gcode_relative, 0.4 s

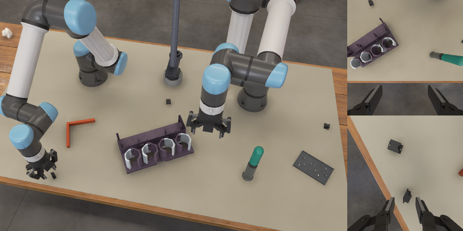R 652 -395 821, -1 1 -100, -91 41 1, 43. L 516 223 1093, 0 0 -100, 0 100 0, 85. Camera 1122 219 2011, -58 -11 -81, -19 98 0

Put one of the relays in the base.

T1 G91 G1 X3.5 Y-2.2 Z-3.0 A0.4 B-0.4 C37.2 S43.2
